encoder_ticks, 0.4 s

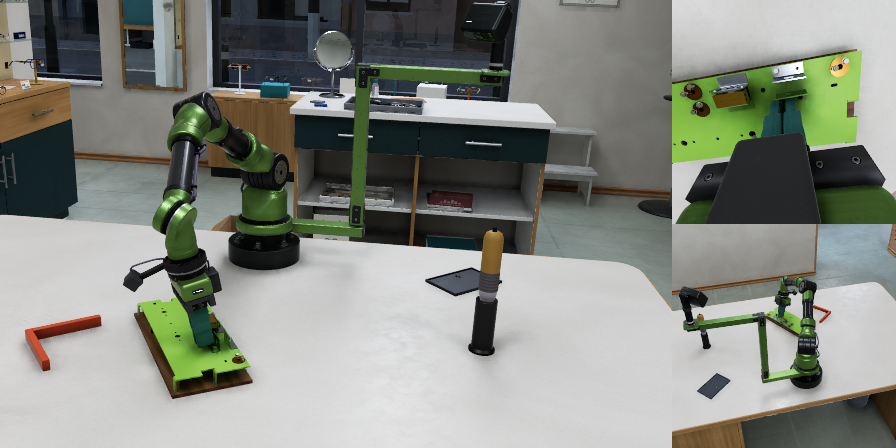R joints 20 54 31 69 -39 80 -138, 517 8 47, -10 16 -98, 84 55 0, 6. Camera 1586 345 612, -95 -10 -31, -12 99 4
2274,2665,2400,2837,1600,2957,478,6

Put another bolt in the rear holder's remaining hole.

2274,2669,2399,2839,1601,2950,481,0
